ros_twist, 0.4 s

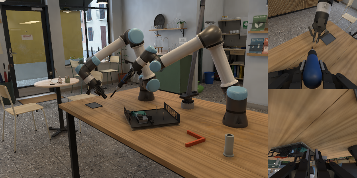R 521 -389 126, -42 50 -76, -77 -64 0, 12. L 411 -242 264, 46 -51 -73, -64 -76 13, 32. Camera 1423 1109 567, -61 -76 -22, -78 63 -3

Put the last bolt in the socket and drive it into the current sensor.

right_twist: {linear: {x: 0.009, y: -0.037, z: 0.021}, angular: {x: 0.00, y: 0.00, z: 0.00}}
right_gripper: {position: 0.012}
left_twist: {linear: {x: 0.012, y: 0.160, z: 0.060}, angular: {x: 0.25, y: 0.21, z: 0.00}}
left_gripper: {position: 0.000}
